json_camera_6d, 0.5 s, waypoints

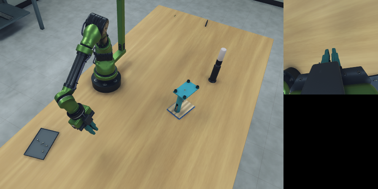R -214 156 1016, 34 63 69, -48 75 -45, 11. Camera 1724, 4 -68 -74
{"arm": {"position": [-0.214, 0.156, 1.016], "rotation": [0.809, 0.178, -0.561, -0.479, 0.753, -0.452], "gripper": 0.011}}

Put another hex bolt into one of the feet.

{"arm": {"position": [-0.335, 0.195, 1.000], "rotation": [0.437, 0.391, -0.810, -0.876, 0.390, -0.284], "gripper": 0.011}}
